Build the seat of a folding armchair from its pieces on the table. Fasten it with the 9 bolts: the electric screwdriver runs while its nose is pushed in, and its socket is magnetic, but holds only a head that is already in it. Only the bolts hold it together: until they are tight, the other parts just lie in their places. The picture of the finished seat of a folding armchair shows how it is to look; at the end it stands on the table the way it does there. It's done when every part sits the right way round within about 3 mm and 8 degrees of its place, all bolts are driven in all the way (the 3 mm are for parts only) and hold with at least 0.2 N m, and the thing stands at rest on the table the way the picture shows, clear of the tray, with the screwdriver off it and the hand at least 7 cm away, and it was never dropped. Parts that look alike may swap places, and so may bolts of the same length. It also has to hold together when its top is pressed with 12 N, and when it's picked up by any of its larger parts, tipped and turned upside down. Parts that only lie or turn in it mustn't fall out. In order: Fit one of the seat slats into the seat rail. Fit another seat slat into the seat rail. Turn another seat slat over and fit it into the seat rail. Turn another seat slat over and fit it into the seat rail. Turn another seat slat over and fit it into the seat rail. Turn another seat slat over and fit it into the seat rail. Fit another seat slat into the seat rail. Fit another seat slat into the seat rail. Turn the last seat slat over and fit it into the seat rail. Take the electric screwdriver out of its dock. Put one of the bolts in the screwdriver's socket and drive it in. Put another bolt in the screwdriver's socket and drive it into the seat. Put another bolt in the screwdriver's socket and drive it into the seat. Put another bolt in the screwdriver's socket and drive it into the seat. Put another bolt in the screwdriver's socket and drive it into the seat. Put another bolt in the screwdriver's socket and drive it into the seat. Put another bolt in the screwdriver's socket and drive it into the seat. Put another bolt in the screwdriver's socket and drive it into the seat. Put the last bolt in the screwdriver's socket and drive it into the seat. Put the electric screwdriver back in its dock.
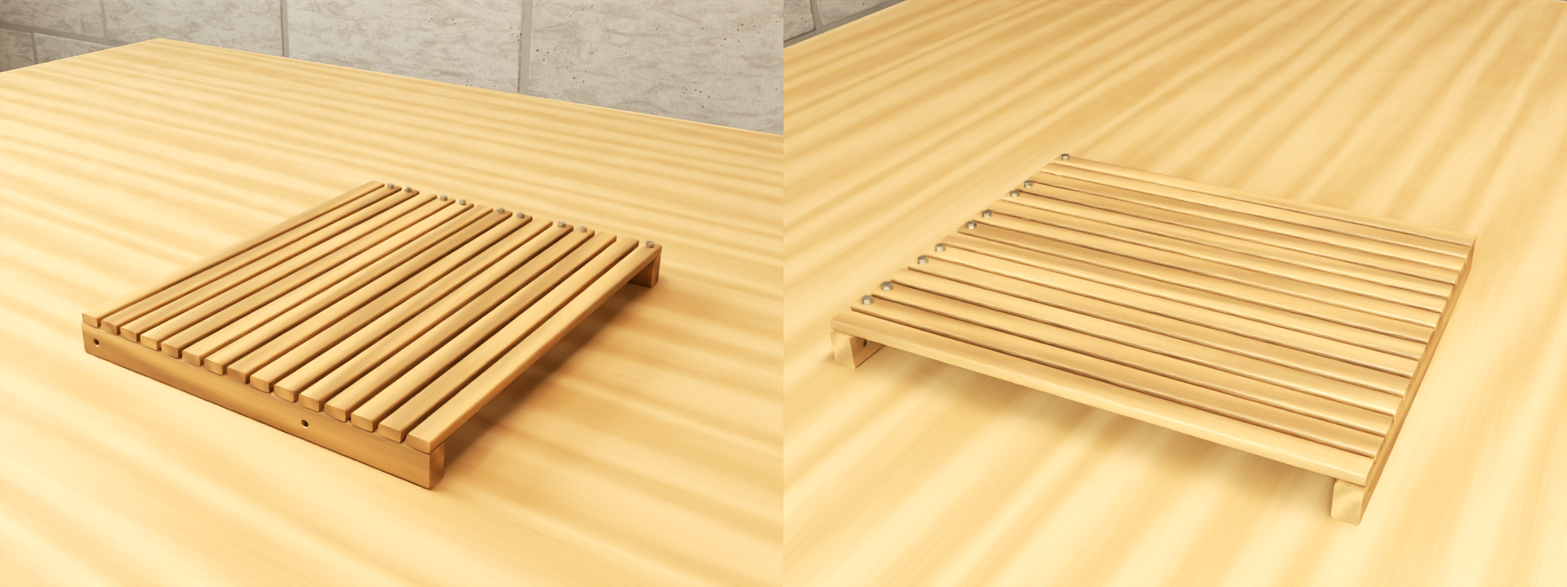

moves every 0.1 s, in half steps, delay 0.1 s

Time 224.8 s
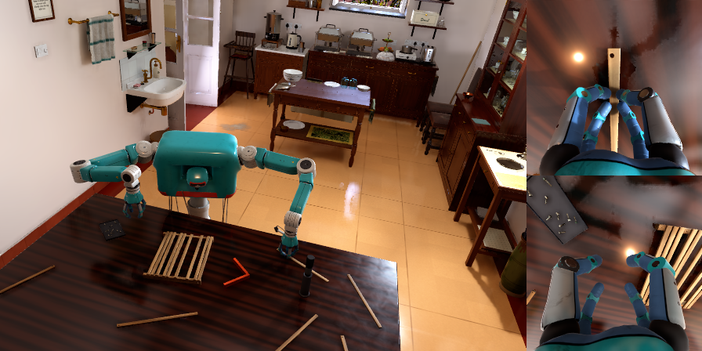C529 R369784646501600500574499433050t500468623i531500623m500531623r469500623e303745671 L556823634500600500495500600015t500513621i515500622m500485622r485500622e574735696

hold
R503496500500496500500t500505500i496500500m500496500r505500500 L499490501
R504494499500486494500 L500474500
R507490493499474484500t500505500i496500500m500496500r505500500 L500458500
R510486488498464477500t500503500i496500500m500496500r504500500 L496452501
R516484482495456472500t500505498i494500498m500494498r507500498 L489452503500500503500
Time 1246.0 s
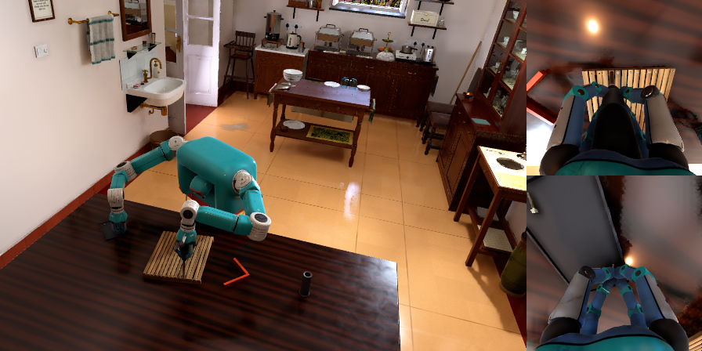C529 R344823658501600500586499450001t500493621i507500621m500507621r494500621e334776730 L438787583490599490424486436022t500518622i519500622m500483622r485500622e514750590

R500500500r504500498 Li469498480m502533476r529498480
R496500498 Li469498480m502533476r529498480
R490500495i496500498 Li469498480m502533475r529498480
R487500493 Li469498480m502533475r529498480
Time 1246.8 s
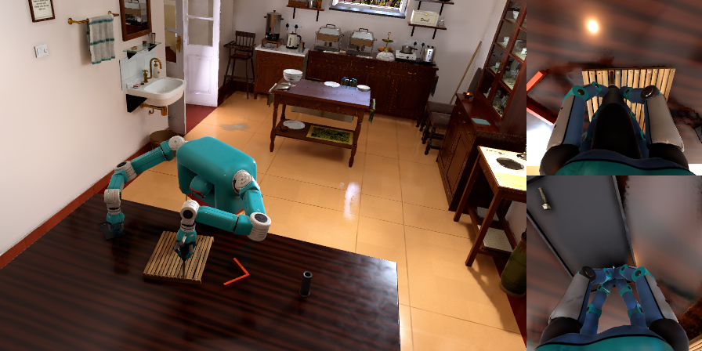C529 R341823656501600500586499450000t500494620i506500621m500506620r495500620e335775728 L438787583490599490424486436022t500518622i519500622m500483622r485500622e514750590

R490500493 Li469498480m502533475r529498480
Li469498480m502533475r529498480
R499498499 Li469498480m502533475r529498480
Li469498480m502533475r529498480
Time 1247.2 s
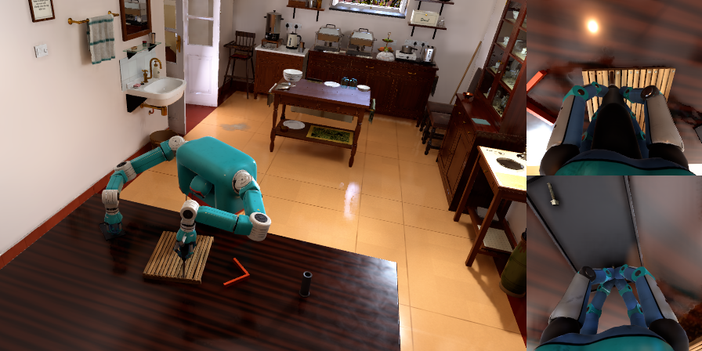C529 R339823655501600500586499450000t500494620i506500621m500506620r495500620e335775727 L438787583490599490424486436022t500518622i519500622m500483622r485500622e514750590

Li469498480m502533475r529498480
Re506514500 Li469498480m502533475r529498480
Li469498480m502533475r529498480
Li469498480m502533475r529498480
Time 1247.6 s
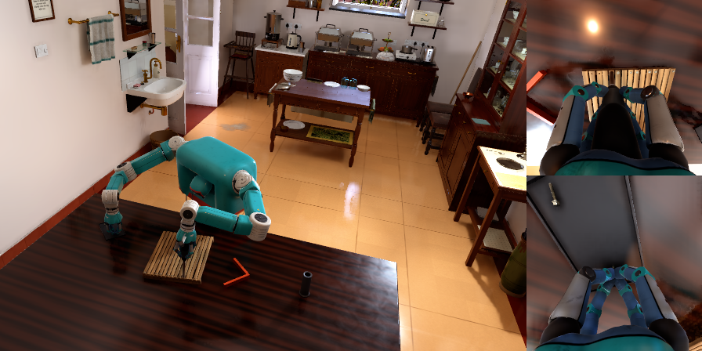C529 R339823655501600500586499450000t500494620i506500621m500506620r495500620e335776727 L438787583490599490424486436022t500518622i519500622m500483622r485500622e514750590

R500492500t500499500i498500499m500498499r501500499 Li469498480m502533475r529498480
R500484500t500496502i502500501m500502501r497500502 Li469498480m502533475r529498481
R500476497t500494503i506500502m500506503r493500503 Li469498480m502533475r529498481
R503472494t500494502i506500502m500506502r493500502 Li469498480m502533475r529498480
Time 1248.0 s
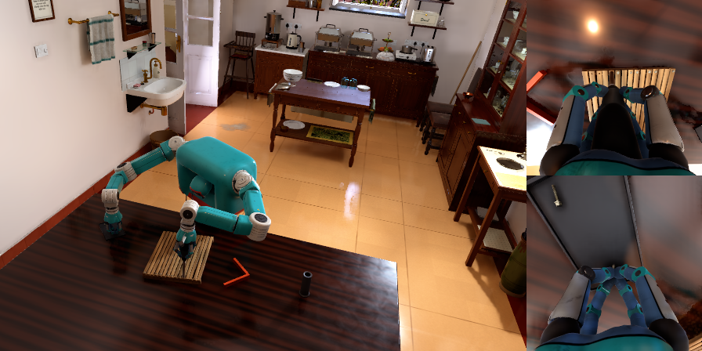C529 R339822655501600500586499450000t500493621i507500621m500506621r494500621e335776727 L438787583490599490424486436022t500518622i519500622m500483622r485500622e514750590

R505470487 Li469498480m502533475r529498480
R506470483r497500501 Li469498480m502533475r529498480
R505476487 Li469498480m502533475r529498480
Li469497480m502533475r529498480
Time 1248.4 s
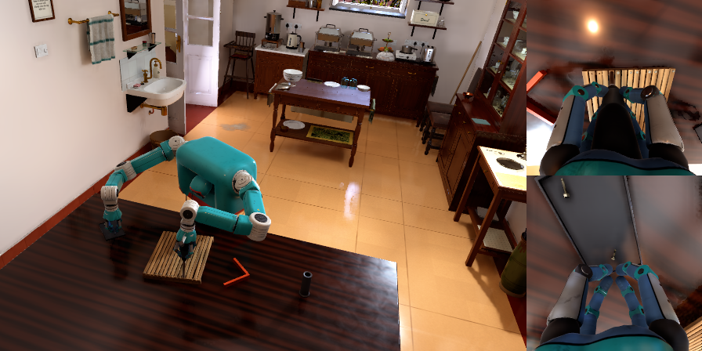C529 R340816653501600500586499450012t500487623i512500623m500512623r488500623e336773724 L438787583490599490424486436022t500518622i519500622m500483622r485500622e514750590

Li469497480m502533475r529498480
Lt500479487i469497480m502533475r529497480
Li469497480m502533475r529497480
Li469497480m502533475r529497480
Li469497480m502533475r529497480
Li469497479m502533474r529497480
Li469497479m502533474r529497480
Li469497479m502533475r529497480
Li469497479m502533475r529497480
Li469497479m502533475r529497480
Li469497479m502533475r529497480
Li469497479m502533475r529497480
Li469497479m502533475r529497480
Li469497479m502533475r529497480
Li469497479m502533475r529497480
Li469497479m502533475r529497480
Li469497479m502533475r529497480
Li469497479m502533475r529497480
Li469497479m502533475r529497480
Li469497479m502533475r529497480
Li469497479m502533475r529497480
Li469497479m502533475r529497480
Li469497479m502533475r529497480
Li469497479m502533475r529497480
Li469497479m502533475r529497480
Li469497479m502533475r529497480
Li469497479m502533475r529497480
Li469497479m502533475r529497480
Li469497479m502533475r529497480
Li469497479m502533475r528497480
Li469497479m502533475r528497480
Li469497479m502533475r528497480
Li469497479m502533475r528497480
Li469497479m502533475r528497480
R499496499500510500500 Li469497479m502533475r528497480
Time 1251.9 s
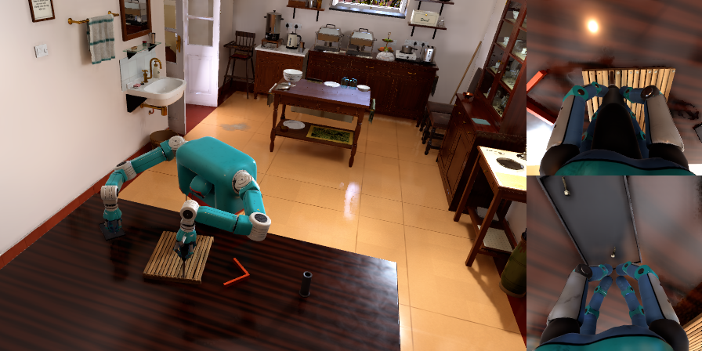C529 R340815652501600500586499450012t500487623i512500623m500512623r487500623e336772724 L438787583490599490424486436022t500518622i519500622m500483622r485500622e514750590

R496494498500524500500 Li469497479m502533475r528497480
R494494500499530501500 Li469497479m502533475r528497480
R496494501499532501500 Li469497479m502533475r528497480
R497494500500524500500 Li469497479m502533475r528497480
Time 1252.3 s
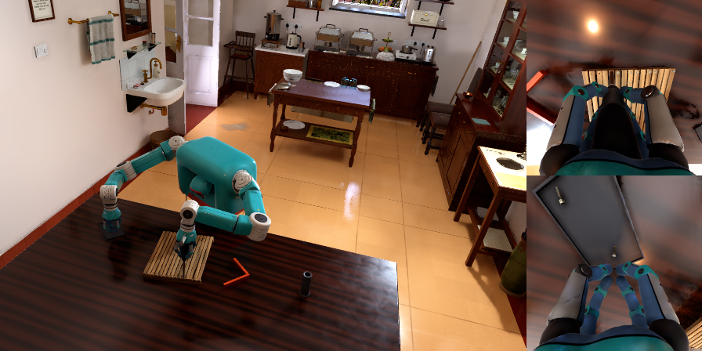C529 R339815652500600499576499436012t500487623i512500623m500512623r487500623e336773724 L438787583490599490424486436022t500518622i519500622m500483622r485500622e514750590

Li469497479m502533475r528497480
Li469497479m502533475r528497480
Li469497479m502533475r528497480
Li469497479m502533475r528497480
Li469497479m502533475r528497480
Li469497479m502533475r528497480
Li469497479m502533475r528497480
Li469497479m502533475r528497480
Li469497479m502533475r528497480
Li469497479m502533475r528497480
Li469497479m502533475r528497480
Li469496479m502533475r528496480
Li469496479m502533475r528496480
Li469496479m502533475r528496480
Li469496479m502533475r528496480
Li469496479m502533475r528496480
Li469496479m502533475r528496480
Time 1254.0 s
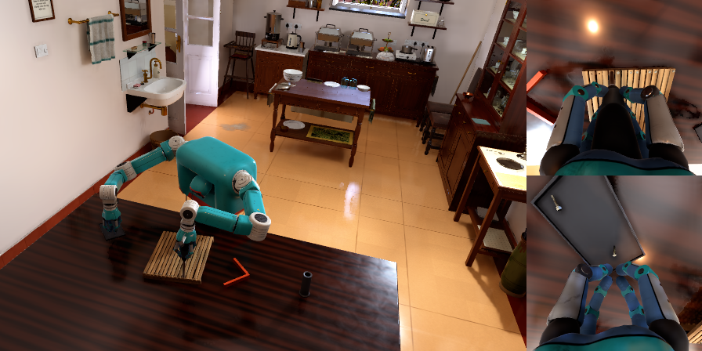C529 R338814652501600499571499430012t500487623i512500623m500512623r487500623e336773724 L438787583490599490424486436022t500518622i519500622m500483622r485500622e514750590

Li469496479m502533475r528496480
Li469496479m502533475r528496480
Lt500479488i469496479m502533475r528496481
Li469496479m502533475r528496481
Li469496479m502533475r528496480
Li469496479m502533475r528496480
Li469496479m502533475r528496481
Li469496479m502533475r528496481
Li469496479m502533475r528496481
Li469496479m502533475r528496481
Li469496479m502533475r528496481
Li469496479m502533475r528496481
Li469496479m502533475r528496481
Li469496479m502533475r528496481
Li469496479m502533475r528496481
R501500510 Li469496479m502533475r528496481
R501508521 Li469496479m502533475r528496481
R501514530 Li469496479m502533475r528496481
R502518534 Li469496479m502533475r528496481
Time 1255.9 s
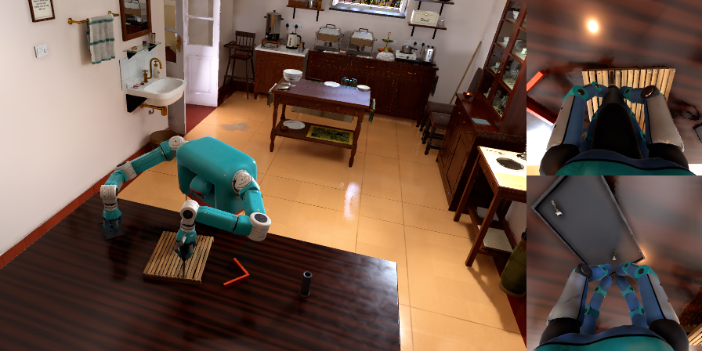C529 R338815653501600499571499430012t500487623i512500623m500512623r487500623e335774726 L438787583490599490424486436022t500518622i519500622m500483622r485500622e514750590

R502518528 Li469496479m502533475r528496481
R500516514 Li469496479m502533475r528496481
R500512503 Li469496479m502533475r528496481
R501512501 Li469496479m502533475r528496481
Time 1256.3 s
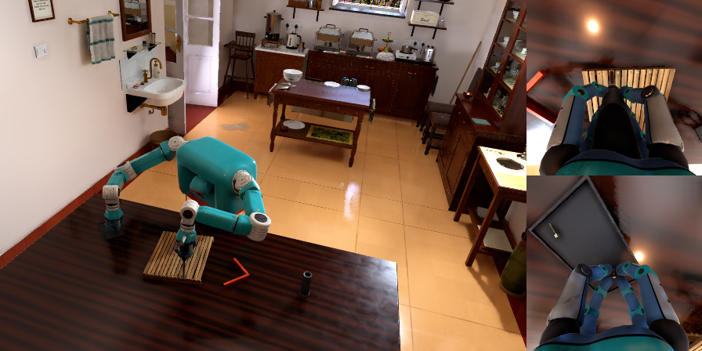C529 R338819659501600499571499430012t500487623i512500623m500512623r487500623e334777731 L438787583490599490424486436022t500518622i519500622m500483622r485500622e514750590

R503508500 Li469496479m502533475r528496481
Li469496479m502533475r528496481
Li469496479m502533475r528496481
Li469496479m502533475r528496481
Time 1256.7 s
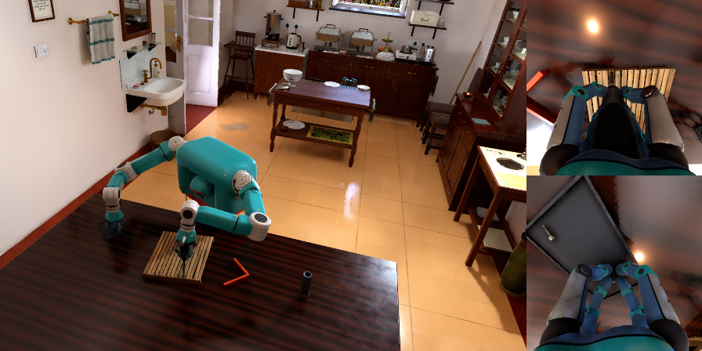C529 R338822659501600499571499430012t500487623i512500623m500512623r487500623e334779731 L438787583490599490424486436022t500518622i519500622m500483622r485500622e514750590

Li469496479m502533475r528496481
Li469496479m502533475r528496481
Li469496479m502533475r528496481
R500498500 Li469496479m502533475r528496481
R500500500 Li469496479m502533475r528496481
R501502501 Li469496479m502533475r528496481
R501502501 Li469496479m502533475r528496481
Rt500505500i495500500m500496500r505500500 Lt500480488i469496479m502533475r528496481
Li469496479m502533475r528496481
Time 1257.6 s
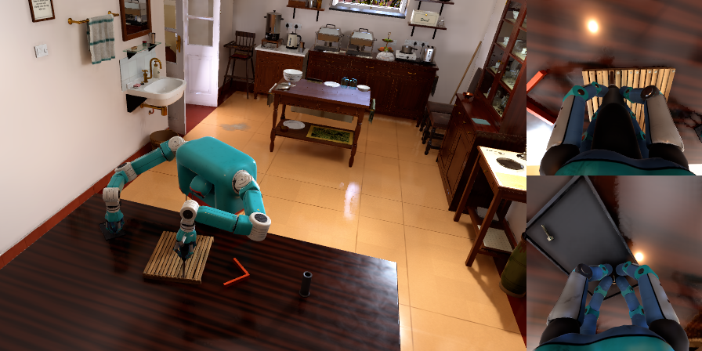C529 R338823659501600499571499430012t500487623i512500623m500512623r487500623e334779732 L438787583490599490424486436022t500518622i519500622m500483622r485500622e514750590

Rt500505500i495500500m500496500r505500500 Li469496479m502533475r528496481
R500502500t500505500i495500500m500495500r505500500 Li469496479m502533475r528496481
Rt500505500i495500500m500495500r505500500 Li469496479m502533475r528496481
R501502501t500505500i495500500m500494500r505500500 L501502499i469496479m502533474r528496481
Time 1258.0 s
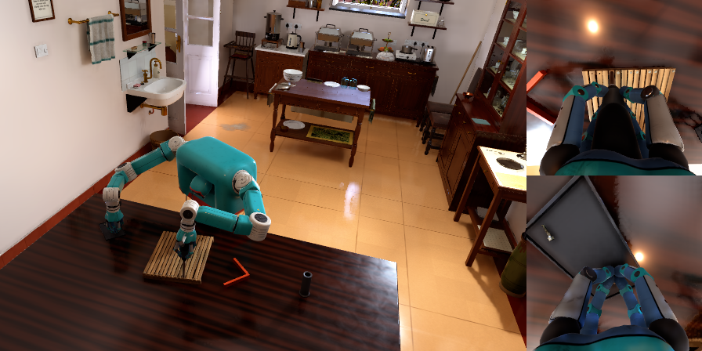C529 R338823659500600499571499430003t500492624i508500624m500509623r492500624e334779731 L438787583490599490424486436022t500518622i519500622m500483622r485500622e514750590

Rt500505498i493500497m500494497r507500497 Li469496479m502533474r528496481
Rt500511494i486500492m500487492r514500492 Li469496479m502533474r528496481
R501502501t500515491i480500488m500482488r520500488 Li469496479m502533475r528496481
Rt500515491i479500487m500481488r520500487 Li469496479m502533475r528496481
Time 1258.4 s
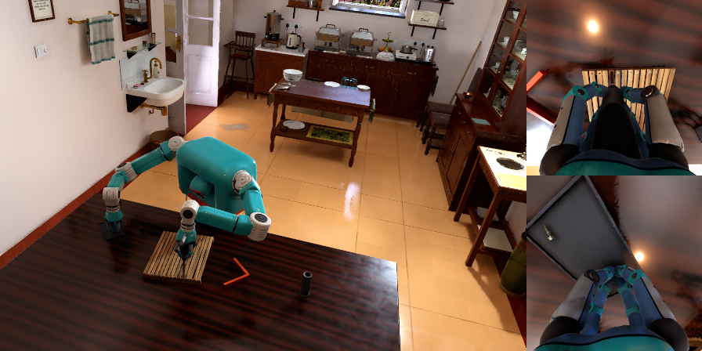C529 R338822659500600499571499430000t500493625i507500625m500507624r493500625e334779731 L438787583490599490424486436022t500518622i519500622m500483622r485500622e514750590

Li469496479m502533475r528496481
Rr519500488 Li469496479m502533475r528496481
Li469496479m502533475r528496481
Li469496479m502533475r528496481
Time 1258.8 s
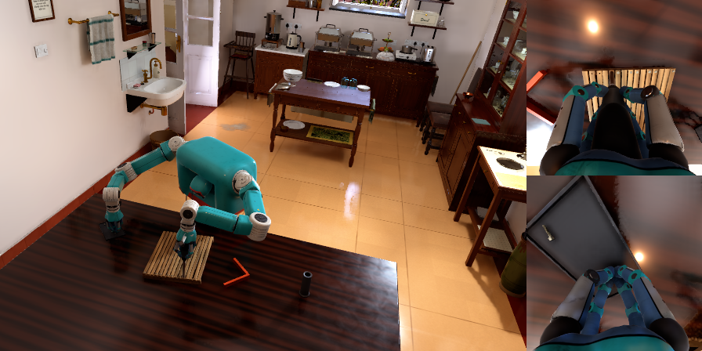C529 R338822659500600499571499430000t500494624i506500624m500506623r495500624e334779731 L438787583490599490424486436022t500518622i519500622m500483622r485500622e514750590

Li469496479m502533475r528496481
Li469496479m502533475r528496481
R500502500 Li469496479m502533475r528496481
Li469496479m502533475r528496481
Li469496479m502533475r528496481
Li469496479m502533475r528496481
Li469496479m502533475r528496481
Li469496479m502533475r528495481
Li469496479m502533475r528495481
Re507512499 Li469496479m502533475r528495481
Li469496479m502533475r528495481
